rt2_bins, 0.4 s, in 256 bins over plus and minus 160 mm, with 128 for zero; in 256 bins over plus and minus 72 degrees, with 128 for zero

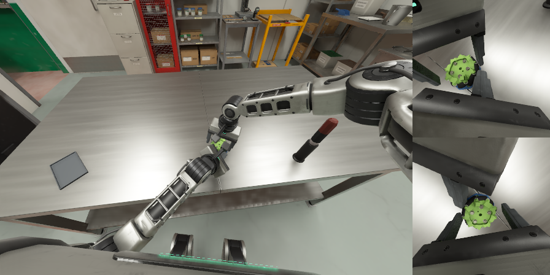R 482 -17 38, 5 16 -99, 25 95 17, 88. L 440 -40 21, 69 -41 -60, -70 -59 -40, 0. Base. Head 5 50. Camera 116 6 515, 64 6 -77, 9 -100 0

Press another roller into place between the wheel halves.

0 128 130 129 127 129 123 53 128 128 128 128 128 128 252 128 128 128 128 128
